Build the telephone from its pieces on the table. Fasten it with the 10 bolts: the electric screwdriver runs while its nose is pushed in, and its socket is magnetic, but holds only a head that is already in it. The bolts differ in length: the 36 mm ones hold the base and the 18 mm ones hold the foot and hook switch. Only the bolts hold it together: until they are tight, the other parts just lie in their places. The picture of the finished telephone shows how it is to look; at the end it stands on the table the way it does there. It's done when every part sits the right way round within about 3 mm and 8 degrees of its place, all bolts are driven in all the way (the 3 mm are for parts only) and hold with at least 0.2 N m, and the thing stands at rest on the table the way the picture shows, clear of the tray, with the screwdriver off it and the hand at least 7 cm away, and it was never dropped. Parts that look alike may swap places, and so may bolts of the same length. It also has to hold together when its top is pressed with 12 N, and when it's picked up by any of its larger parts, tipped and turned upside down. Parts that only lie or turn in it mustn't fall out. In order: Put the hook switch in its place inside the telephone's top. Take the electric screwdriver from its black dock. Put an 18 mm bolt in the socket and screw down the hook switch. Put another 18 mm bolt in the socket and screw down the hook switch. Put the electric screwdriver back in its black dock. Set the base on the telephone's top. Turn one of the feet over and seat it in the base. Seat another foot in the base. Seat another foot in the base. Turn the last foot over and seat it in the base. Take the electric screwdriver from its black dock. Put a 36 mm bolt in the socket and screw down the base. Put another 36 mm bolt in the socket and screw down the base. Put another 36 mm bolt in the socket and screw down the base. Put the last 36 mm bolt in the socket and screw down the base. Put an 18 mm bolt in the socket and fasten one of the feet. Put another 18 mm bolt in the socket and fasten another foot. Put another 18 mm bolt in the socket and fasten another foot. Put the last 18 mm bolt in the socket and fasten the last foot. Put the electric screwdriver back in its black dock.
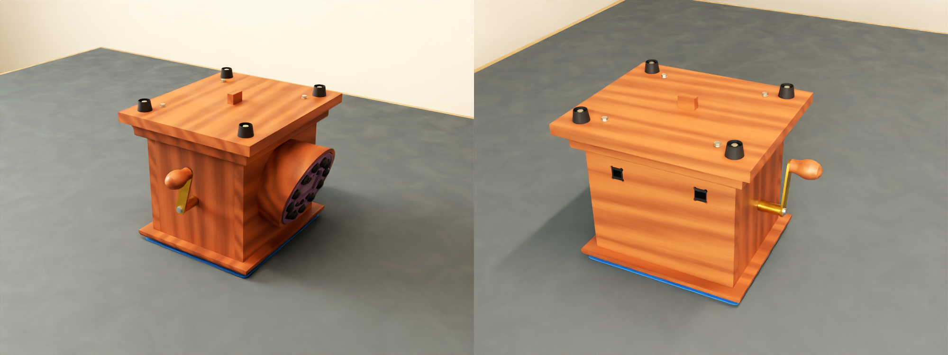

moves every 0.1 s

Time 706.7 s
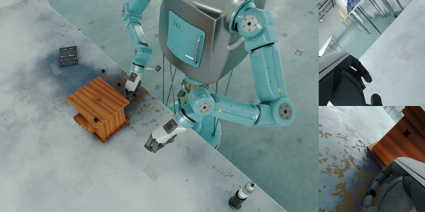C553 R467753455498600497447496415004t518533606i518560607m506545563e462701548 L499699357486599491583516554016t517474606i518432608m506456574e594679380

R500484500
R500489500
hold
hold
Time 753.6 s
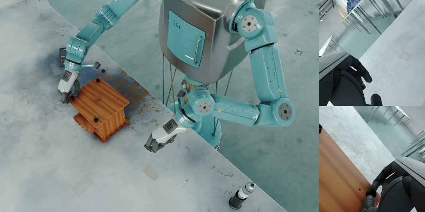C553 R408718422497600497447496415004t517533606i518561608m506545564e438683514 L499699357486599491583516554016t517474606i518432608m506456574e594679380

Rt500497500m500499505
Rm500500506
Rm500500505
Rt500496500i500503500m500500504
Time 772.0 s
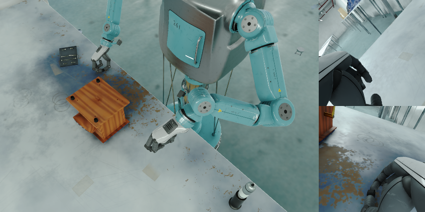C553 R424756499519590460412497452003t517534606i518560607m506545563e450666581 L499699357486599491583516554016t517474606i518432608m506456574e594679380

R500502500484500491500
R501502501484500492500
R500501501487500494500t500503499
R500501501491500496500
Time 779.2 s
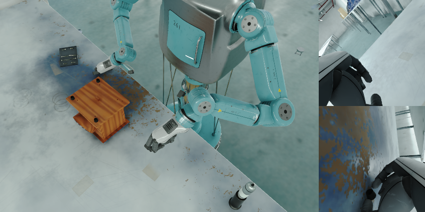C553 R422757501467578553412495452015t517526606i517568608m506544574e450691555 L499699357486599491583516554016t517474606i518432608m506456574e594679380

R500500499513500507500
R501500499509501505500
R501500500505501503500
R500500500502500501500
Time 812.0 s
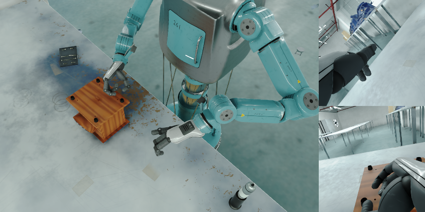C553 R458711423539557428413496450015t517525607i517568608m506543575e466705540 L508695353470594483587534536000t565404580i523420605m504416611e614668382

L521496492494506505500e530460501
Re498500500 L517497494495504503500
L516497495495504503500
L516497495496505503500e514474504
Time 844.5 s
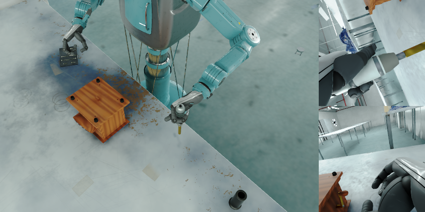C553 R406708478539559429414496449015t517526607i517568608m506543575e411704595 L515693371494544410600505496000t565404579i521464580m505464571e584678469

R495508509505496503500i500499500 L461489511500502501500
R494510512506496504500 L456487513500502501500
R494511514508495504500m500500499 L454487514500502500500m500498493e474519486
R493512515508494505500t500503499i500497499m500500498 L454486515499502500500i500501493
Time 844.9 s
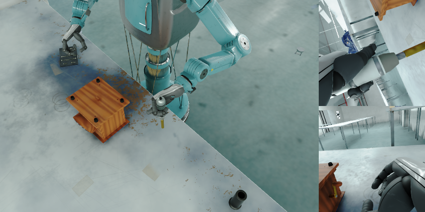C553 R404711483540566436417496444014t517526607i517567608m506543575e406700598 L500689375492543410600506494000t565404579i521464580m505464571e575685464

R492513515508494505500t501505498i501496498m500500497 L455486517499503501500
R492513516508494505500i501496498m500500497 L456487519500503501500m500498493
R491513516508493506500i500497499m500500497 L457487521500503501500
R491513516508493506500t500502500i500498500m500500497 L456487522m500498493e465514487
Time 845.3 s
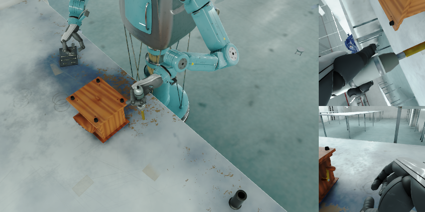C553 R401717489539576447422496437008t518531605i518563606m507543571e400695603 L481683382489542410599506490000t565404579i521465580m505465571e563691458

R491512515508494506500m500500497 L456486523500502501500
R491512515508494506500t500498502i500502502m500500502 L457486523500503501500
R491513516508494506500m500500505 L459486524m500498493
R490512516507494506500t500498501 L459487525500503500500e458509494
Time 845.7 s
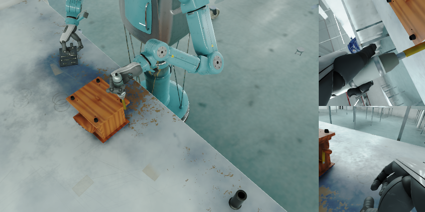C553 R396724497535585461430497429008t518530606i518564608m507543571e395690606 L461677392486541410599507487000t565404579i521465580m505465570e547695452

R489512517507494506500i499500500 L460488528499503501500
R489511517507494507500i500499500 L461490530499503501500i501501493m500498493
R490511516507494507500t500501499 L463491532500503501500
R490510515507493507500t500504499i500497499m500500498 L464491534500503501500
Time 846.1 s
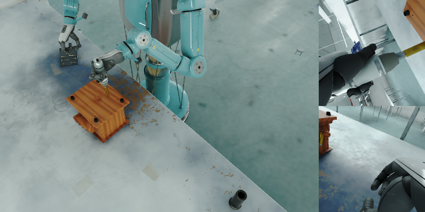C553 R391729504530592473436498423008t518530606i518563608m507543574e392685609 L444673404482539410598507483000t565404579i521465579m505465570e530699452

R489510515507493507500t500505498i500496498m500500497 L465492536500503501500i500501493m500498493
R488510515506494507500m500500497 L466492537500503500500
R488511516506494508500m500500497 L468492537500503500500
R488510516506494508500t500502500i500498500m500500497 L469491537500503501500m500498493e462503516
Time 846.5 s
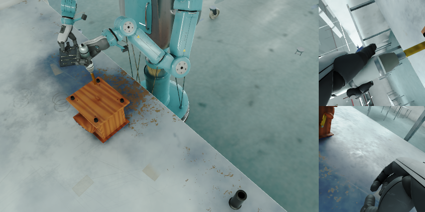C553 R386733511521596484444499417002t518535604i518560606m507543570e390681612 L429670419478538410598508480000t565404579i521466579m505466569e514700456

R488509516506494508500m500500497 L470492538500503501500e466499512
R489509515505494508500t500497502i500502502m500500505 L471492540500502501500e472490498
R489509515505493508500t500497502i500502502m500500503 L473491541499502501500m500498493e475482487
R489510515505493508500 L475491542500503501500e473479485
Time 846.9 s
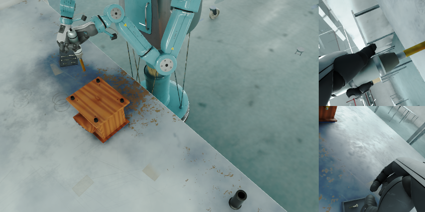C553 R381737517511599493452499412003t518534606i518561608m507543572e389678614 L416666435475536410597509476000t565404579i521466579m505466569e501697456

R489510513505495507500m499500502 L476491543500503500500i500501493e470476487
R491511511504496506500 L478492544500503500500e468478496
R493512509503496505500i500499500m500500502 L480492544m500498493
R495514507502497503500t500501500 L481492545500503501500
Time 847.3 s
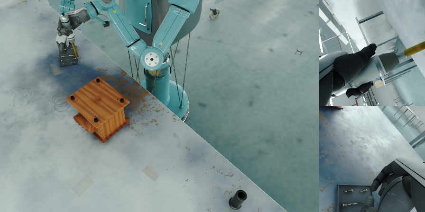C553 R376742522502600499458500409004t518533607i518561608m506543574e389677616 L406663453472535411596509473000t565404579i521466578m505466568e488689455

R497514504501498502500 L482493544
R499513502 L485497538500502500500e478494519
R500510500 L490501527e485491508
R500507500 L494505515501501500500m500498493e493493499
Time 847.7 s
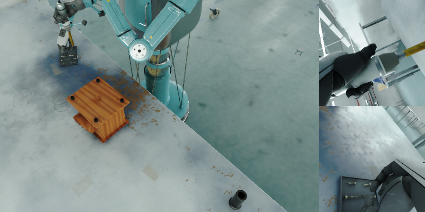C553 R375747524500600500460500408003t518534607i518560608m506543574e390678615 L400662469469534411595509471000t565404579i521466578m505466568e479686462

R501504500 L498505506
R501502500 L500503502501501500500
L500500501
hold
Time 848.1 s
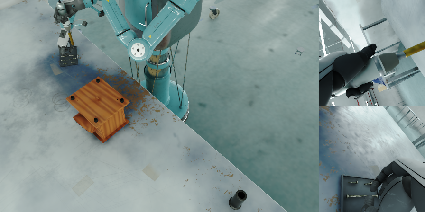C553 R376749524500600500460500408003t518534607i518560608m506543574e390679615 L399663470468535412595510470000t565404579i521466578m505467568e478685462

hold
L500499500500500500500
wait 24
R500501500
R502504499501501500500
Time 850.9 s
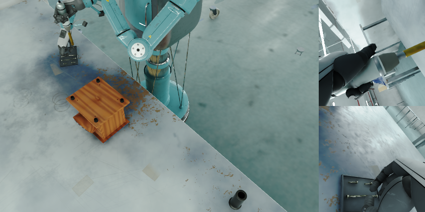C553 R375749524500600500460500408003t518534607i518560608m506543574e390679615 L399663470468534412595510470000t565404579i521466578m505467568e478685462

R504507498
R505512497
R506516497501501500500
R506516498
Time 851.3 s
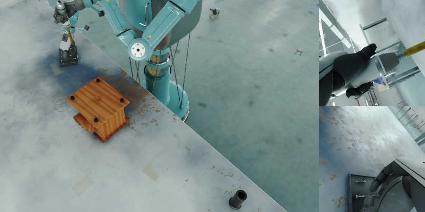C553 R378754522500600502459501409003t518534607i518560608m506543574e392682613 L399663470468534412595510470000t565404579i521466578m505467568e478685462

R504514498
R501511499
R500507499
R500504499
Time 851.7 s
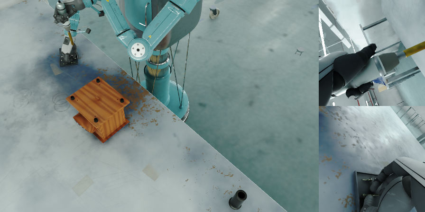C553 R378758522500600501458501409002t518534607i519560608m507543574e393685612 L399663470468534412595510470000t565404579i521466578m505467568e478685462

R500503499
hold
Ri499501501
Rt500502500i500499501 L500500500
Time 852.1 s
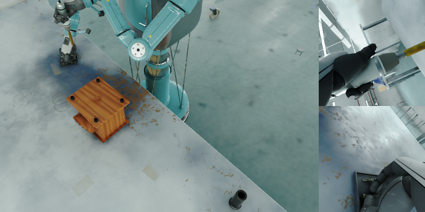C553 R378758522500600501458501409002t518534606i518559607m507543574e393685611 L399663470468534412595510470000t565404579i521466578m505467568e478685462

Rt500501499i500499500
Rt501504498i501496499m500500497
Rt501506496i501494497
Rt500504498i500496499m500500497
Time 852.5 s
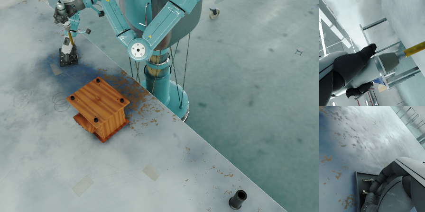C553 R378759522500600501458501409000t518539604i519554605m507543571e393686611 L399663470468534412595510470000t565404579i521466578m505467568e478685462

Rt500504498i500496499m500500497
Rt500502500i500498500m500500497
Rm500500497
Rt500503500i500497500m500500497
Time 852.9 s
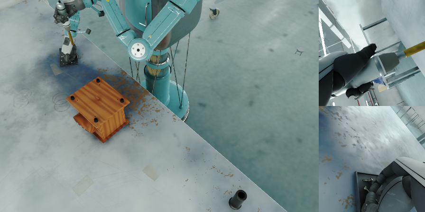C553 R378759522500600501459501409000t518539604i519553606m507543568e393686611 L399663470468534412595510470000t565404579i521466578m505467568e478685462

Rt500503499m500500497
Rt500504499m500500497
R500502501i500496498m500501498
Rt500505498i501496498
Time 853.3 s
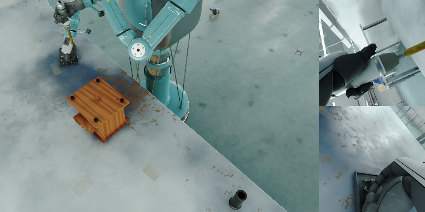C553 R378758521500600501459501409000t518540605i519553606m507544565e393685611 L399663470468534412595510470000t565404579i521466578m505467568e478685462

Rm500501499
hold
hold
hold
hold
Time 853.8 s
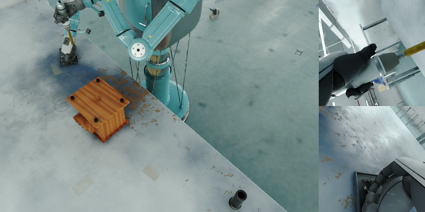C553 R378758522500600501458501409000t518540605i520553606m507545564e393685611 L399663470468534412595510470000t565404579i521466578m505467568e478685462

R500501501
hold
hold
R500500501
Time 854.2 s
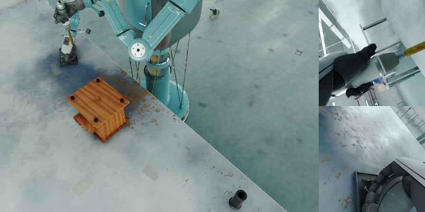C553 R378758522500600501459501409000t518540605i520553606m507545564e393685611 L399663470468534412595510470000t565404579i521466578m505467568e478685462

hold
R500498500t500503499i500497499
R500496500t500502499i500498499m500500501
R500495500m500500503
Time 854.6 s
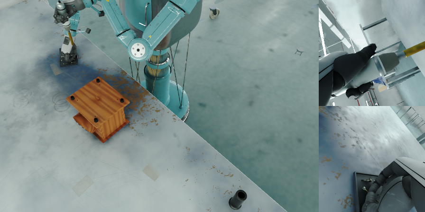C553 R378757522500600502458501409000t518540605i519553607m507545564e393685612 L399663470468534412595510470000t565404579i521466578m505467568e478685462

R500496500
Rt500503499i500497499
Ri501496498
Rt500504498m500500499
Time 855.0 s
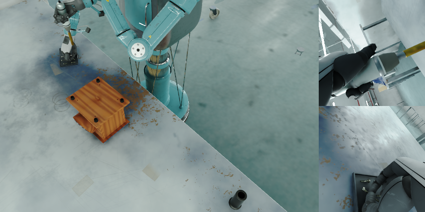C553 R378757522500600502458501409000t518540605i519553607m507545567e393685612 L399663470468534412595510470000t565404579i521466578m505467568e478685462

Rt501505497i501495497m500500498
Rt501506497i501494497
Rm500500498
hold
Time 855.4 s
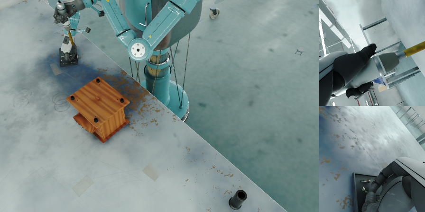C553 R378757522500600502458501409000t518540606i519553607m507545565e393685612 L399663470468534412595510470000t565404579i521466578m505467568e478685462

Ri501494496m500500498
hold
R500498500
R500491500t500504498i501496497
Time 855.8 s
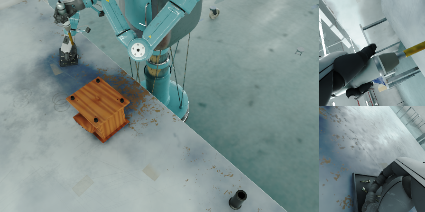C553 R378756522500600502459501409000t518540606i519553607m507545563e393685612 L399663470468534412595510470000t565404579i521466578m505467568e478685462

R500486500i501497498
R501489500t500503499
R500496500t500502499m500500501
Ri500498498m500500502
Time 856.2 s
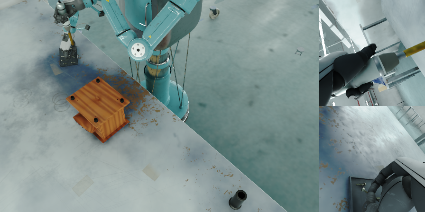C553 R378752522500600502458501409000t518540606i520553607m507545563e392683613 L399663470468534412595510470000t565404579i521466578m505467568e478685462

hold
Rt500501500i500498499m500500502
Rm500500502
hold
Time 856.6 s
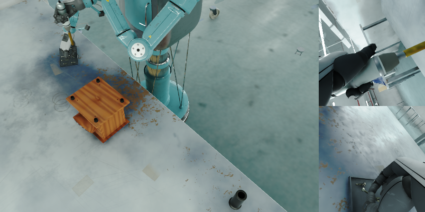C553 R378753522500600502458501409000t518540606i519553607m507544566e392683613 L399663470468534412595510470000t565404579i521466578m505467568e478685462

Rm500500502
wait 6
Rm500499501
hold
hold
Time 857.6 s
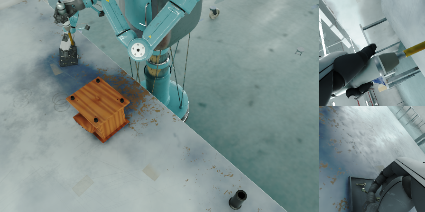C553 R378753522500600502458501409000t518540606i519553607m507543568e392683613 L399663470468534412595510470000t565404579i521466578m505467568e478685462

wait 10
R501497500500501499500
R501492499499501499500e495494501
R503488496498501496500
R506487493496502493500
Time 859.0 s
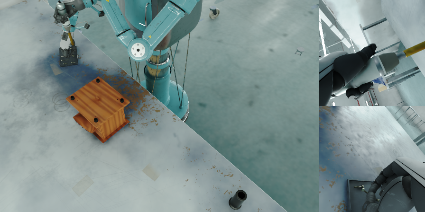C553 R379750521502600500457501409000t518540606i519553607m507543568e390681613 L399663470468534412595510470000t565404579i521466578m505467568e478685462

R509489490494503489500
R511493487493503486500
R512496485492504485500
R513496485491504484500
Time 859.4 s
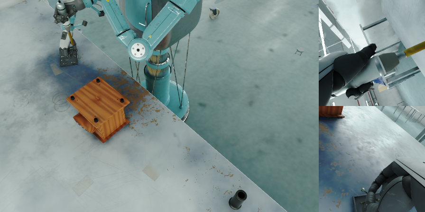C553 R383746516518598492454501411000t518540606i519553607m507543568e390681612 L399663470468534412595510470000t565404579i521466578m505467568e478685462

R513495485491504484500
R513494485491504485500
R512494485491504485500
R511493485491504485500
